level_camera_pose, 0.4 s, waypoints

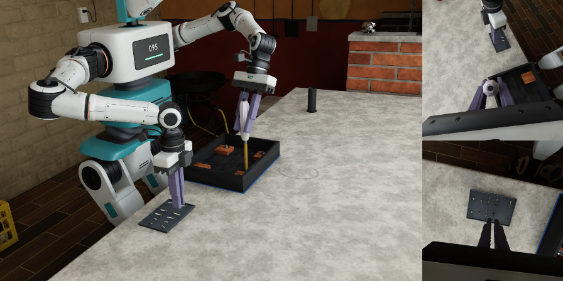R -124 590 1006, 0 100 0, 44 -1 90, 9. L 71 439 1171, -29 90 -33, -75 0 67, 28. Base. Camera 637, -2 38 93, 100 5 0
R469648502500600500544499590009 L518610543471590467425500567028 B500500500

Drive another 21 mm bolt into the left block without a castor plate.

R469648502500600501544499590009 L518610543471590467425500567000
